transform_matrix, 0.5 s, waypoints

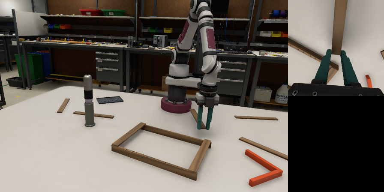R 311 155 55, 0 0 -100, -29 96 0, 24. Camera 1126 136 428, -91 -27 -31, -29 96 3
matrix: -0.958 -0.286 -0.003 0.311 -0.286 0.958 -0.001 0.155 0.004 0.000 -1.000 0.055; gripper: 0.024

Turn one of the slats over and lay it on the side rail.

matrix: -0.604 -0.797 -0.001 0.325 -0.797 0.604 -0.004 0.152 0.003 -0.002 -1.000 0.060; gripper: 0.021
